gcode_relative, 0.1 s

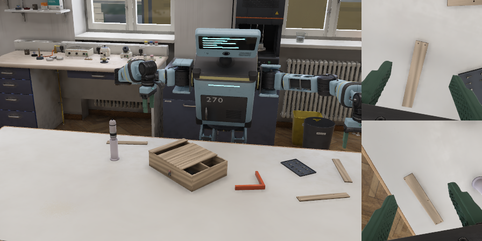R 396 -369 992, 0 0 -100, 98 -18 0, 70. L 574 599 941, 0 -1 -100, 4 -100 1, 79. Base. Camera 2181 80 1643, -92 -15 -37, -16 99 1

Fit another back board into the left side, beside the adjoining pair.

T2 G91 G1 X-5.5 Y0.1 Z-22.8 A0.0 B0.0 C0.0 S71.8
